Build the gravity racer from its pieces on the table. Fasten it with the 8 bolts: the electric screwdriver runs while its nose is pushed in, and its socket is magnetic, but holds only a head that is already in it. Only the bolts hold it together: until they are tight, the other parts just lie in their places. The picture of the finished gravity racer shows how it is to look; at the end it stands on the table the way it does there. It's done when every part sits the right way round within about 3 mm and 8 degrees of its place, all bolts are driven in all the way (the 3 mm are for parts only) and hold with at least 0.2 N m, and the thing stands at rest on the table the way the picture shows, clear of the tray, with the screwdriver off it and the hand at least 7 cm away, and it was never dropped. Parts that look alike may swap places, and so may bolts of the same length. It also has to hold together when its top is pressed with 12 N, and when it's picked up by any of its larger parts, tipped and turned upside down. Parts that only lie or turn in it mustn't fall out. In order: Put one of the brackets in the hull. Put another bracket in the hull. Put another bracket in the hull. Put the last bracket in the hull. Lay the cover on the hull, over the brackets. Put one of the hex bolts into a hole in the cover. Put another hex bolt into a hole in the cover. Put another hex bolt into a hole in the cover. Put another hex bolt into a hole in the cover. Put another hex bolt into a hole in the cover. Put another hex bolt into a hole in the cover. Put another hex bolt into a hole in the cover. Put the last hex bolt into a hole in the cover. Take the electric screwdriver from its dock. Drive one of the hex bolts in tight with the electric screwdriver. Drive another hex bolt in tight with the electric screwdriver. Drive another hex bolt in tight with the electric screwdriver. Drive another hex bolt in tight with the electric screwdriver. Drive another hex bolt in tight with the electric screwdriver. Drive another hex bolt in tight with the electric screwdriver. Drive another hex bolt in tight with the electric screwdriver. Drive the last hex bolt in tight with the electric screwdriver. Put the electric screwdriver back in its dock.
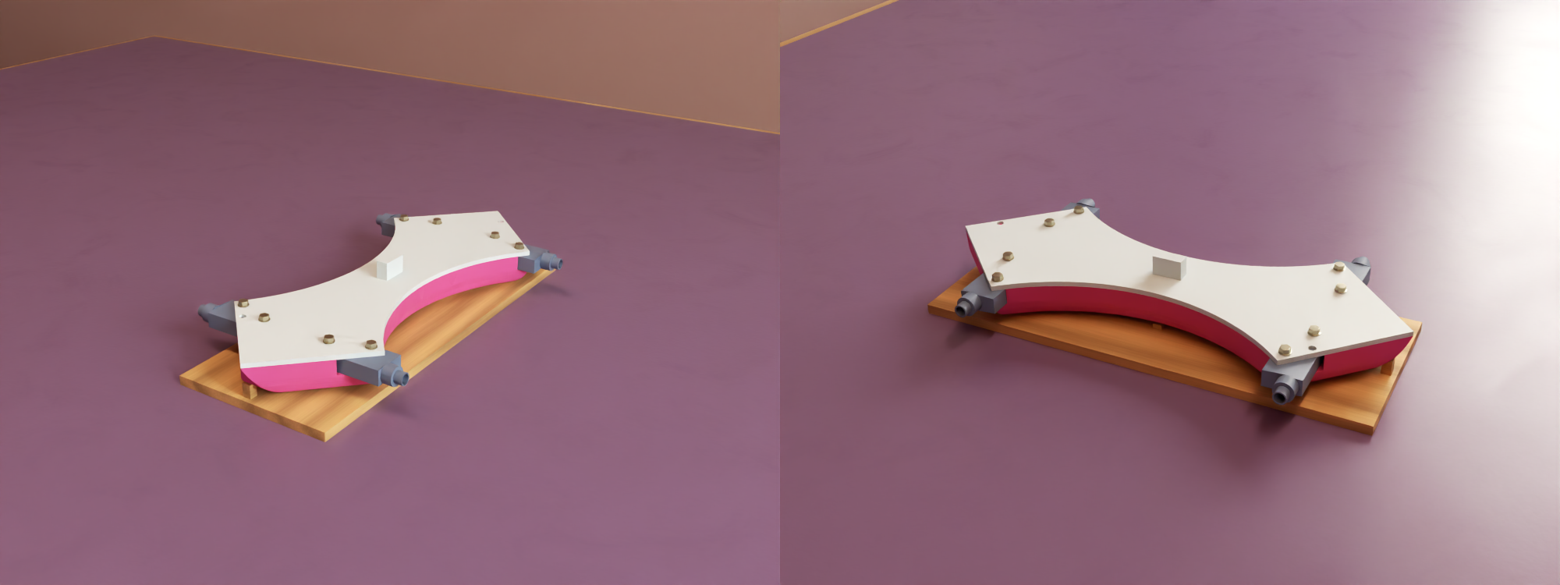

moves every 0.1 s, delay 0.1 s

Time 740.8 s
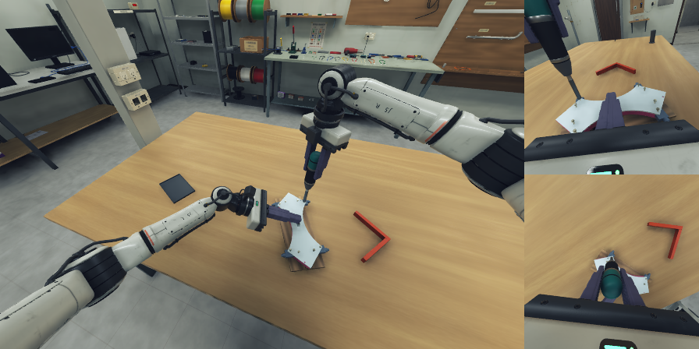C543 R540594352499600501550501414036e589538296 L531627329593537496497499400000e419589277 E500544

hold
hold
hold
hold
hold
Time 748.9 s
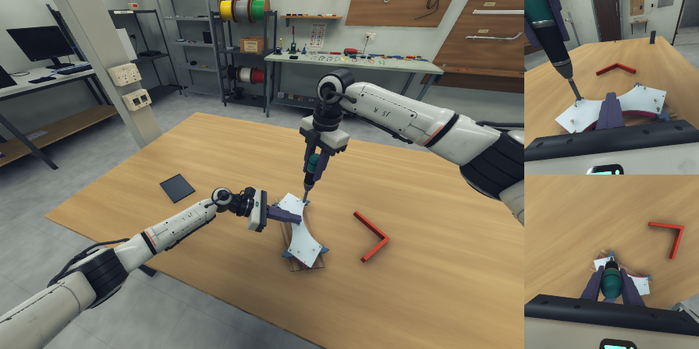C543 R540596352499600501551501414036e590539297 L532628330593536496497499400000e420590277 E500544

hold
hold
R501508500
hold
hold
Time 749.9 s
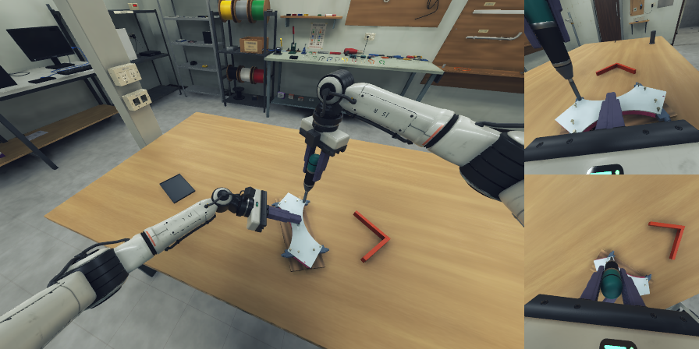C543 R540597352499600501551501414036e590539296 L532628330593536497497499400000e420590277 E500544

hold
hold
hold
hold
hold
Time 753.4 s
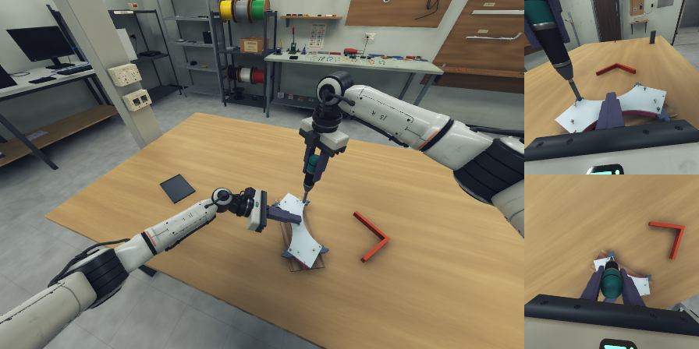C543 R540597352500600501550501414036e589542297 L532628330593536497497499400000e420590277 E500544

hold
hold
hold
hold
hold
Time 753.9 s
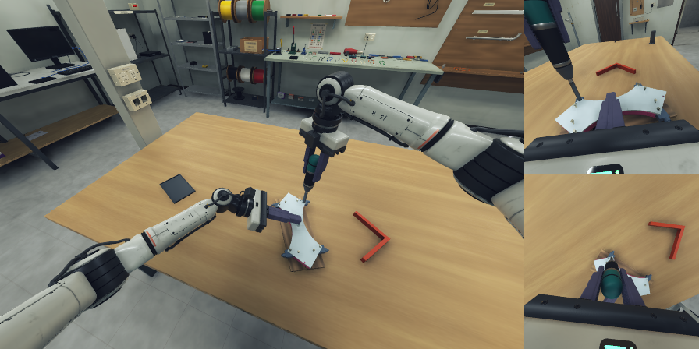C543 R540597352500600501550501414036e589542297 L532628330593536497497499400000e420590277 E500544

hold
hold
hold
hold
hold
hold
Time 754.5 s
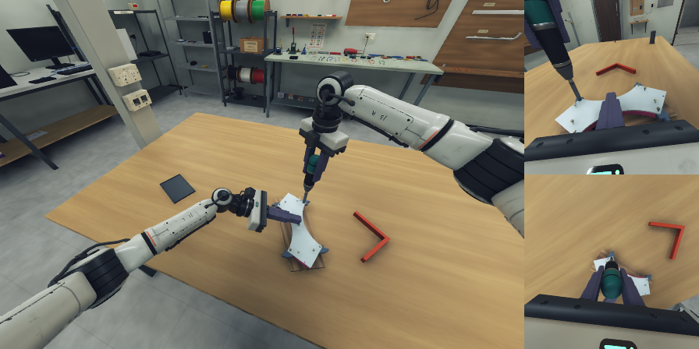C543 R540597352500600501550501414036e589542297 L532628330593536497497499400000e420590277 E500544

R501508500
R501505500
R501501500
R501492499
R500483498 L499506500
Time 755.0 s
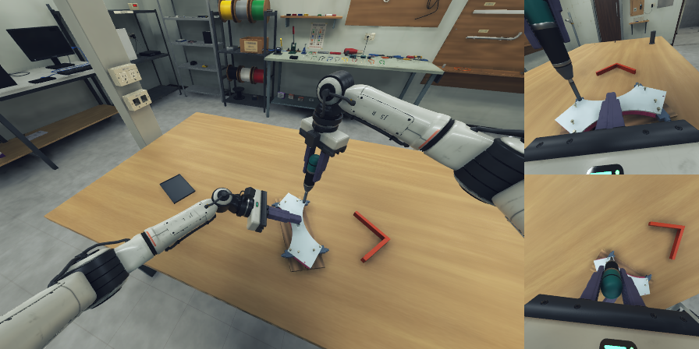C543 R540596352499600501550501414036e589541296 L532628330593536496496499400000e420590277 E500544

R501474492
R500470486e509482497
R503479475e519483492 L499505499
R504489465
R505498459e527491485
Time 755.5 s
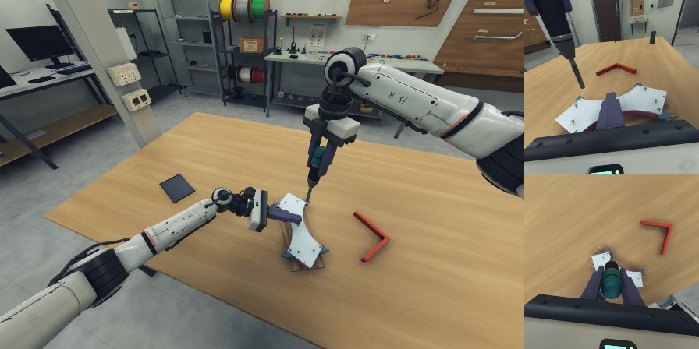C543 R541586345500600501550501414036e594535294 L532628330593536496497499400000e420590277 E500544

R505504457 Le500504499
R505507456e524501484 L498506500
R505510457
R505508461
R504509465 L499505499
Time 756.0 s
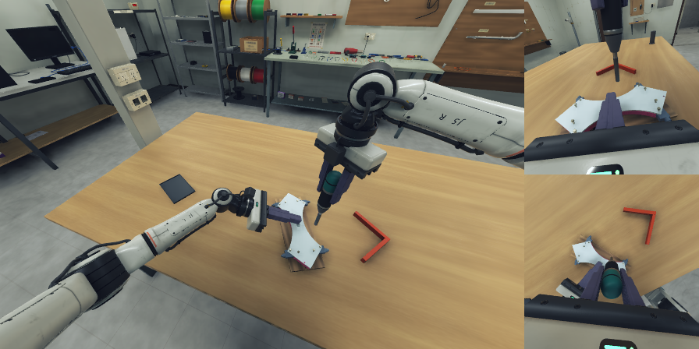C544 R544589319500600501550501414036e610535284 L531628330593536496496499400000e421590276 E500544

R502508474
R500506483
R500502492 L499506500
R500500498
L499505500
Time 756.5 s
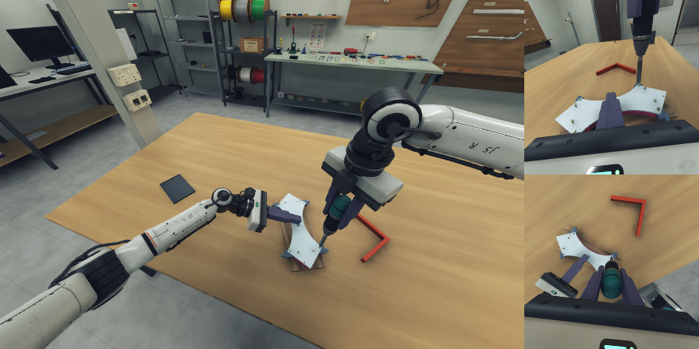C543 R544592309500600500550500414036e613537281 L532629330593536496496499400000e421591276 E500544

hold
hold
hold
hold
hold
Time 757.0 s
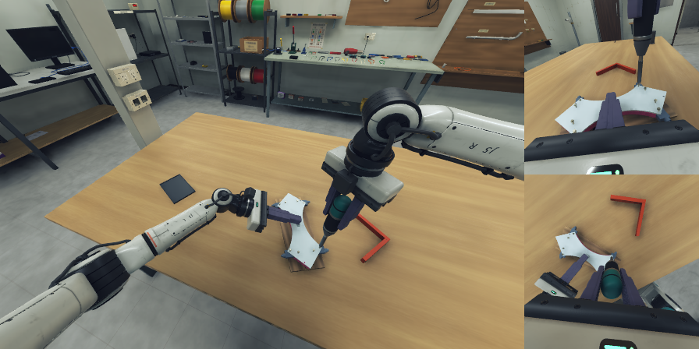C543 R544593309500600500550500414036e613537281 L532629330593536496496499400000e421591276 E500544

hold
hold
hold
hold
hold
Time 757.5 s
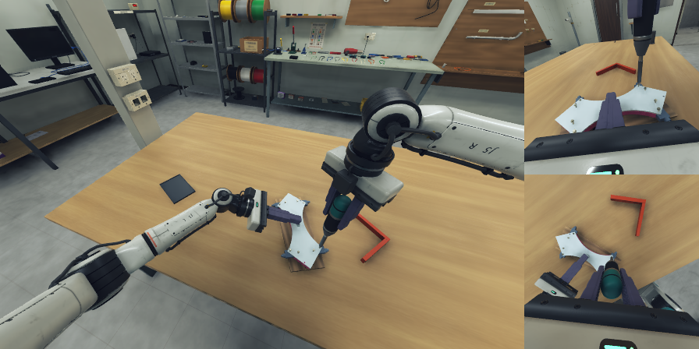C543 R544593309500600500550500414036e613537281 L532629330593536496496499400000e421591276 E500544

hold
hold
hold
hold
hold
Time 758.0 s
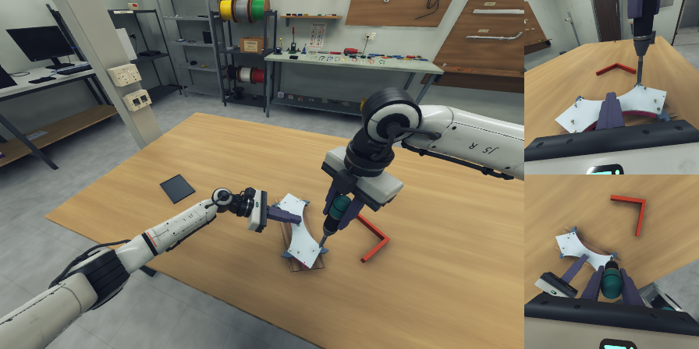C543 R544593309500600500550500414036e613537281 L532629330593536496496499400000e421591276 E500544

hold
hold
hold
hold
hold
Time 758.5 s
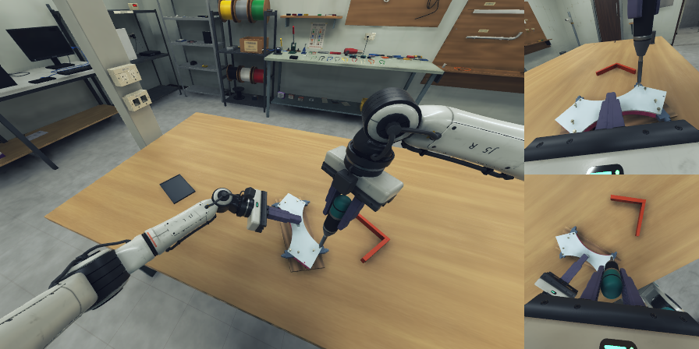C543 R544593309500600500550500414036e613537281 L532629330593536496496499400000e421591276 E500544

hold
hold
hold
hold
hold
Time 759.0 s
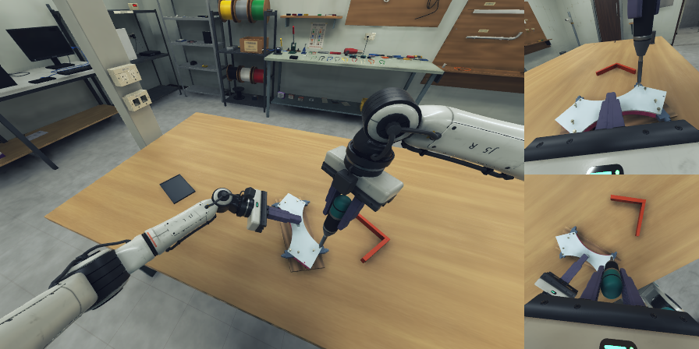C543 R544593309500600500550500414036e613537281 L532629330593536496496499400000e421591276 E500544

hold
hold
hold
hold
hold
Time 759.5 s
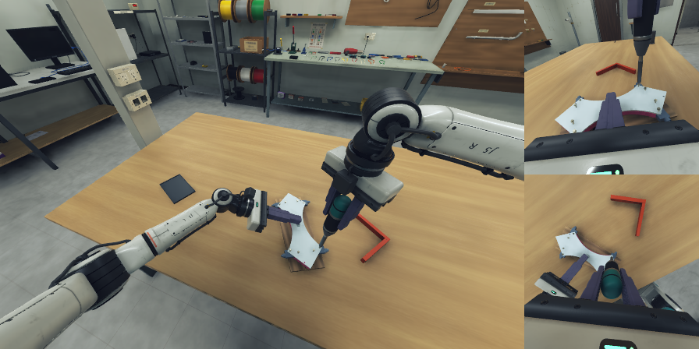C543 R544593309500600500550500414036e613537281 L532629330593536496496499400000e421591276 E500544

hold
hold
hold
hold
hold
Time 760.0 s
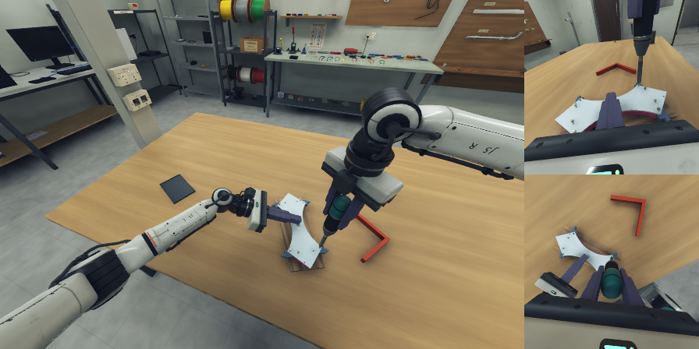C543 R544593309500600500550500414036e613537281 L532629330593536496496499400000e421591276 E500544

hold
hold
hold
hold
hold
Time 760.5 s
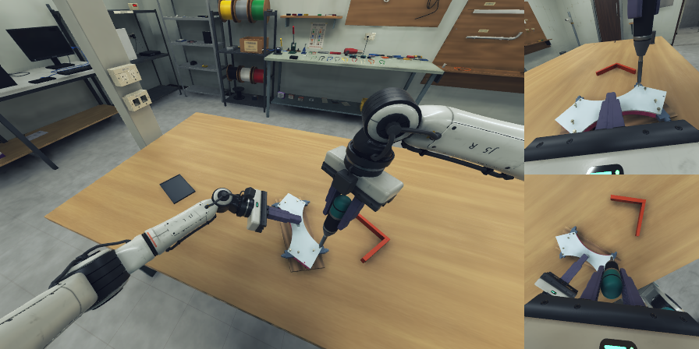C543 R544593309500600500550500414036e613537281 L532629330593536496496499400000e421591276 E500544

hold
hold
hold
hold
hold
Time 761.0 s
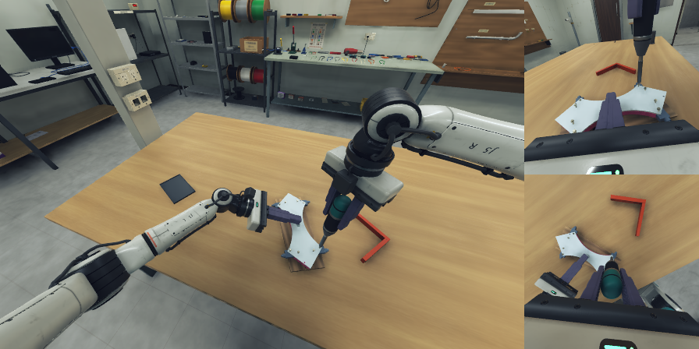C543 R544593309500600500550500414036e613537281 L532629330593536496496499400000e421591276 E500544

hold
hold
hold
hold
hold
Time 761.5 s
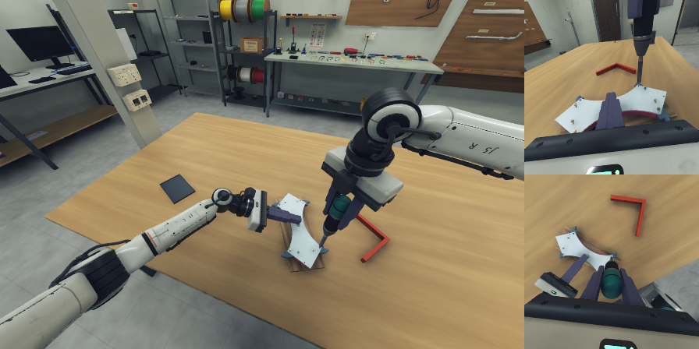C543 R544593309500600500550500414036e613537281 L532629330593536496496499400000e421591276 E500544

hold
hold
hold
hold
hold
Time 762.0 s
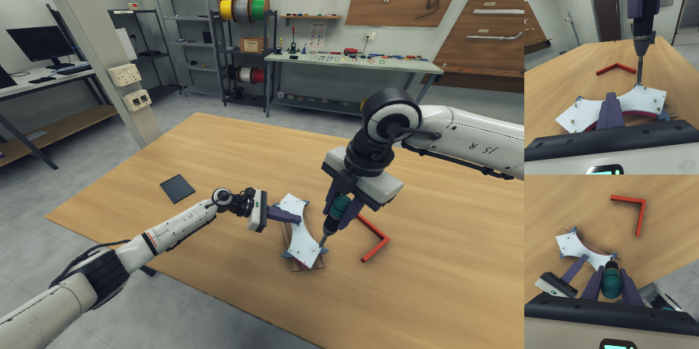C543 R544593309500600500550500414036e613537281 L532629330593536496496499400000e421591276 E500544

hold
hold
hold
hold
hold
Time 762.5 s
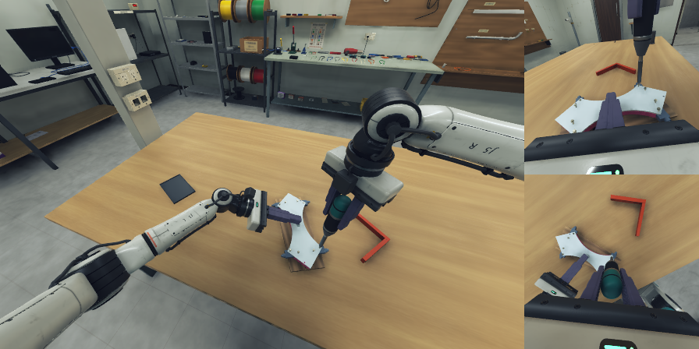C543 R544593309500600500550500414036e613537281 L532629330593536496496499400000e421591276 E500544

hold
hold
hold
hold
hold
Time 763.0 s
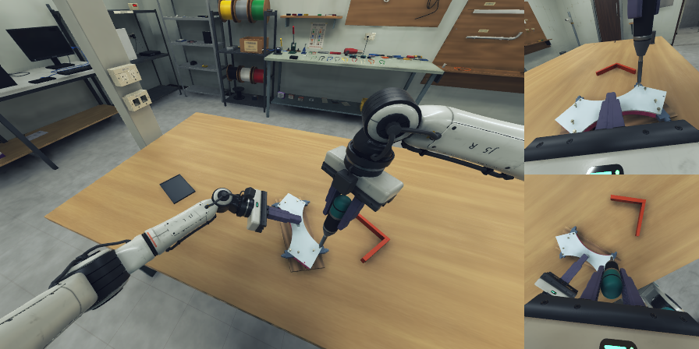C543 R544593309500600500550500414036e613537281 L532629330593536496496499400000e421591276 E500544

hold
hold
hold
R500501501
R500504501
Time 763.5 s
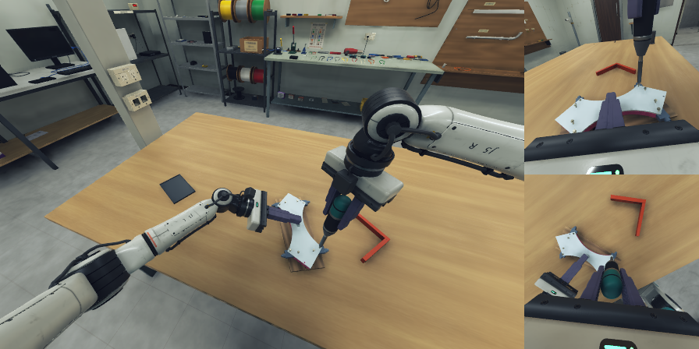C543 R544593309500600500550500414036e613537281 L532629330593536496496499400000e421591276 E500544

R501504500
R501503500
R500503500
R500504500
R500503501
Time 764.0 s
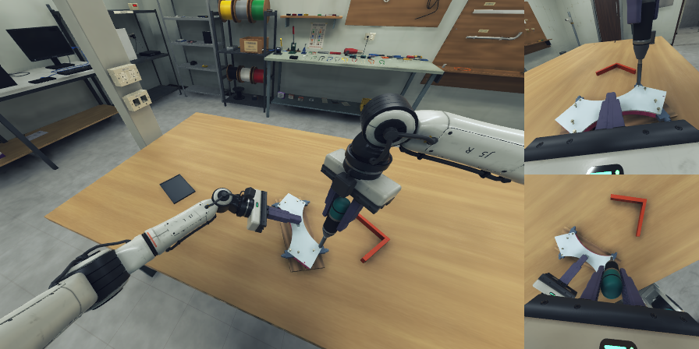C543 R545595309500600500550500414036e613538281 L532629330593536496496499400000e421591276 E500544

R500504501
R500505500
R500505500
hold
R500505501
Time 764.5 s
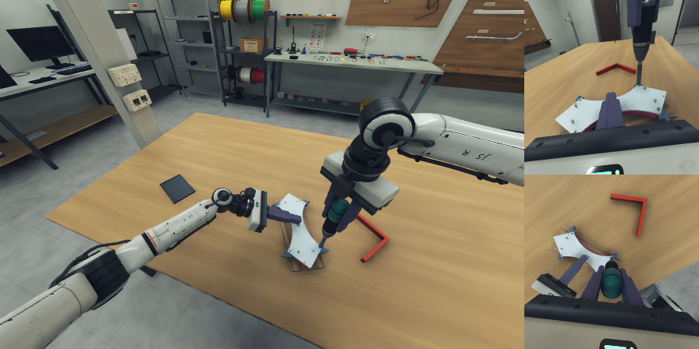C543 R545596309500600500550500414036e613539281 L532629330593536496496499400000e421591276 E500544

R500506501
hold
L499506500
R500506500
hold
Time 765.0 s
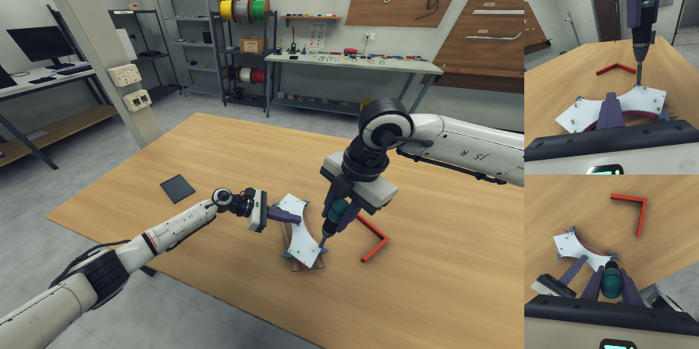C543 R545596309500600500551500414036e613539281 L532629330593536496496499400000e421591277 E500544

hold
hold
hold
R500507500
hold
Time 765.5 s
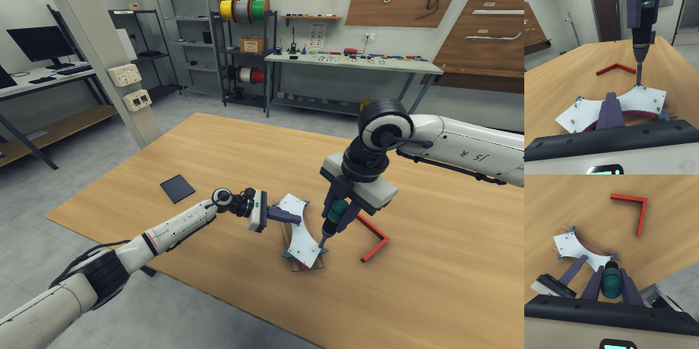C543 R545596309500600500551500414036e613539281 L532629330593536496496499400000e421591276 E500544

hold
hold
hold
hold
hold
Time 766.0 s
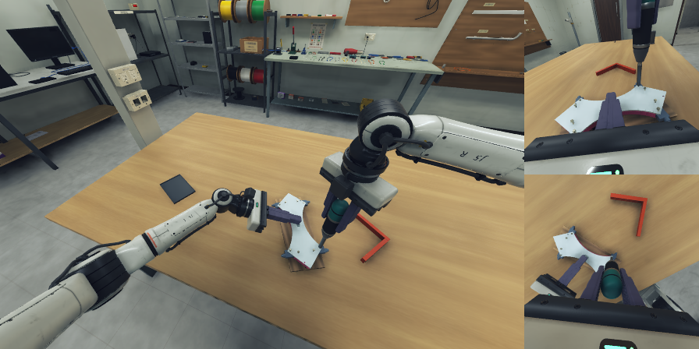C543 R545596309500600500551500414036e613539281 L532629330593536496496499400000e421591277 E500544

hold
hold
R500506501
R500507501
hold
